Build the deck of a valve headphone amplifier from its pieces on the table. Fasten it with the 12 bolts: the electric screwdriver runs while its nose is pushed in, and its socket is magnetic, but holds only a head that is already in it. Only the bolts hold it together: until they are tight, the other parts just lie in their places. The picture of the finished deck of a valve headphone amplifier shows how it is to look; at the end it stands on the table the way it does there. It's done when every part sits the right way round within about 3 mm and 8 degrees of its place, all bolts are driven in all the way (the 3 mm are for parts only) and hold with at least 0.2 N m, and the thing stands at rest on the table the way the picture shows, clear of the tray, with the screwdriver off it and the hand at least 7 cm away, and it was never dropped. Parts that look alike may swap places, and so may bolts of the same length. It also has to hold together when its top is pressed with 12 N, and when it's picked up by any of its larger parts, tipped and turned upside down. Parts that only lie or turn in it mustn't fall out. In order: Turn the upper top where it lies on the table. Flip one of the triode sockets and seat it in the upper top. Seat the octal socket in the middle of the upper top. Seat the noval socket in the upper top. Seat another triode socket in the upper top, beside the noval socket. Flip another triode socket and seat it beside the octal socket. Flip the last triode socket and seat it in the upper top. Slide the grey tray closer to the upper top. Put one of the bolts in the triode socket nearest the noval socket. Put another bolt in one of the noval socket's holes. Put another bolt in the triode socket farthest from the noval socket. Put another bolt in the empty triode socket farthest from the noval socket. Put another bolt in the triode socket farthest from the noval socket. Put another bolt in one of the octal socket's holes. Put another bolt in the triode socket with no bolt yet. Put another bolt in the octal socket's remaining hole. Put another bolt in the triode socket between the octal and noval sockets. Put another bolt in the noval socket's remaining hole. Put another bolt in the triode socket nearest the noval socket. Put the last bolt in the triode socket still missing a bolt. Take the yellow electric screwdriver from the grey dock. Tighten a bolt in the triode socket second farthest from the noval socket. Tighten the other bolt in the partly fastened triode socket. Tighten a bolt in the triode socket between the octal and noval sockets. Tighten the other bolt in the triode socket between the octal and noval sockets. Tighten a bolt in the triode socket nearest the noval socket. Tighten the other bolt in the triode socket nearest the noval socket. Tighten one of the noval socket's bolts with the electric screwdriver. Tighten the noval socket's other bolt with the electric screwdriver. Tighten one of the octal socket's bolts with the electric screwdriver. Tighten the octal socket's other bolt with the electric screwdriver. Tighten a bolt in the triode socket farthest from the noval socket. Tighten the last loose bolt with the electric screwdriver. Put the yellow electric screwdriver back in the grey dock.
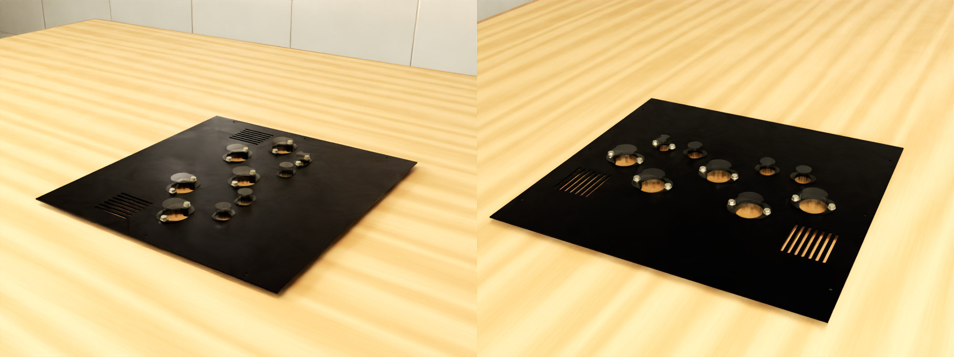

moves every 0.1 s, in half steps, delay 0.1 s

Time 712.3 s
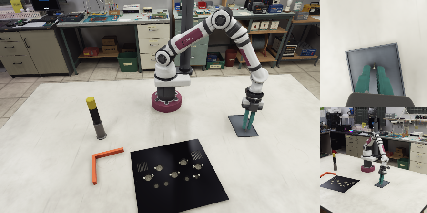C537 R594663417495598478402500522011

R500510498
hold
hold
hold
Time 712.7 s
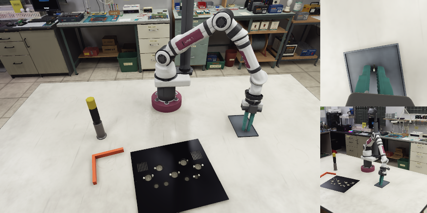C537 R594665417495598478402500522011

R500502500498500500489
hold
R500502500500500500500
hold
hold
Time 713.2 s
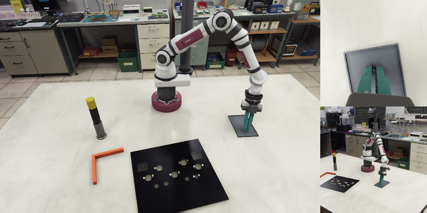C537 R594665417495597478403500522006

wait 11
R500498500
R500482500
R494462499500496502500
R465456487499478514500
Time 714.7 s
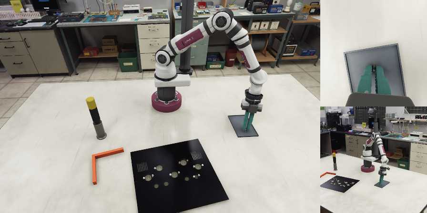C537 R594664417495597478402500522006

R435460470497458528500
R416468458496448538500
R410474455498444544500
R408480453500444546500
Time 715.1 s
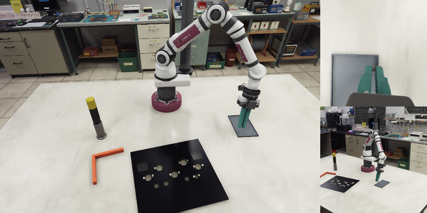C537 R583656412487596475401486498006

R406484451503444549500
R404486449507446549500
R402486449509446551500
R402488449511448551500
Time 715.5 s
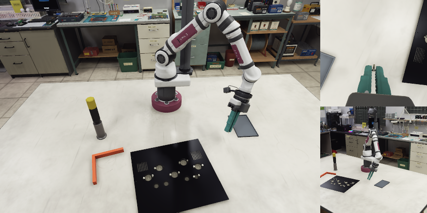C537 R564652402469590469418458460006

R404492451515450552500
R404494453519454552500
R404496455523456554500
R402498452525458555500
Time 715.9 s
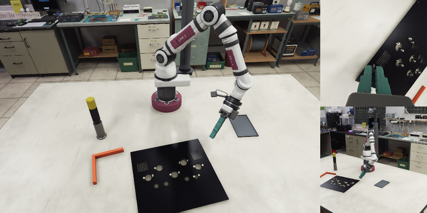C537 R545650392452580464455443431006

R402500450529458555500
R402502449533462553500
R402504449535464554500
R402508450537468552500
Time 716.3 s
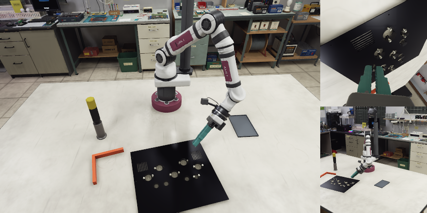C537 R525650382435567464498451413006

R402514452539468550500
R406518455540472548500
R414522456536476544500
R437528468527484531500
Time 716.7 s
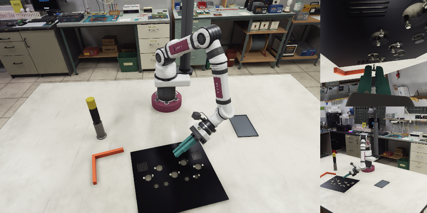C537 R505653372422553466530482406006

R464534480516490518500
R485524493507494509500
hold
hold
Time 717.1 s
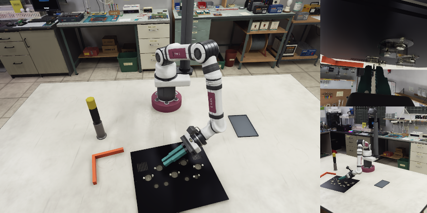C537 R496658367417545466538501408006

hold
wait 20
R500502500
R500506500
R500510500
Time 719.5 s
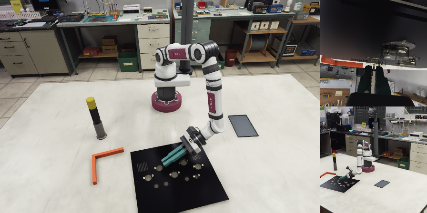C537 R496659368417545466539501408006

R500512500
R500510498
R500508498
R500506498
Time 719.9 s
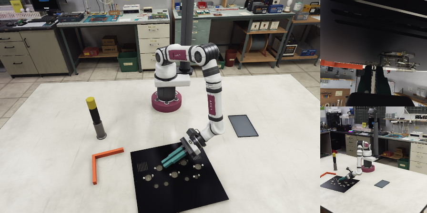C537 R496661367417545466539501408006

hold
R498502500
R498502502
R498502504
